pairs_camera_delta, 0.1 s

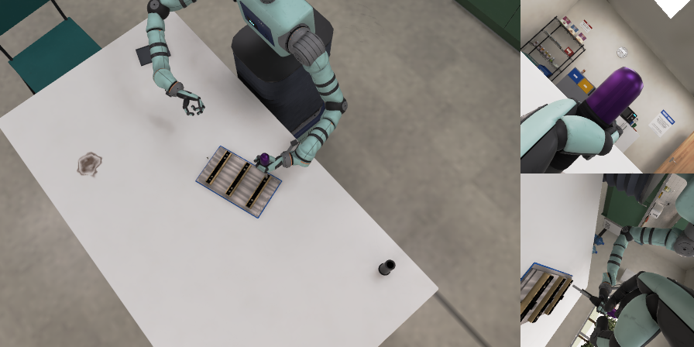R -262 -235 1945, 21 98 -2, 98 -21 3, 2, tips 15 28 91, 15 51 92, 5 36 62. L -26 -58 1843, -93 -37 6, 37 -86 37, 0, tips 30 -53 87, 16 -28 65, 5 -26 63. Base. Camera 1909, -5 -34 -94

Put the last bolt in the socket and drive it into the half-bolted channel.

R: position x=+0 y=-2 z=+0 rotation rx=-0.3 ry=-0.2 rz=+0.1 grip=-1 thumb thumb_x=+0 thumb_y=+1 thumb_z=+0 index index_x=+0 index_y=+0 index_z=+0 middle middle_x=+0 middle_y=+0 middle_z=+0 | L: position x=+1 y=-7 z=-16 rotation rx=-0.1 ry=+0.2 rz=-0.1 thumb thumb_x=-2 thumb_y=-10 thumb_z=-7 index index_x=+1 index_y=-9 index_z=-24 middle middle_x=+0 middle_y=-13 middle_z=-16 | base forward=+0 left=+0 turn_left=+0.0
